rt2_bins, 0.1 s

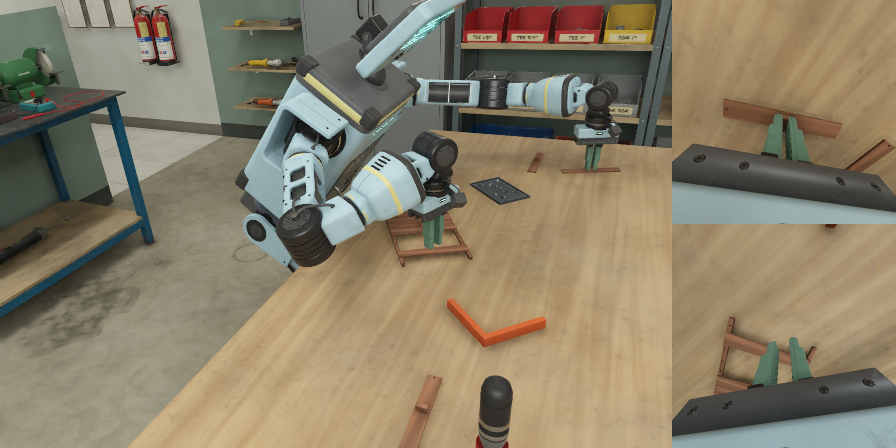R 430 -330 66, 0 0 -100, -42 -91 0, 17. L 709 319 18, 0 0 -100, -94 -35 0, 7. Base. Camera 735 -1336 674, -42 78 -47, 90 44 -7

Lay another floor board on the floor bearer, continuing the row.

0 128 128 128 128 128 128 216 128 128 135 128 128 128 255 128 128 128
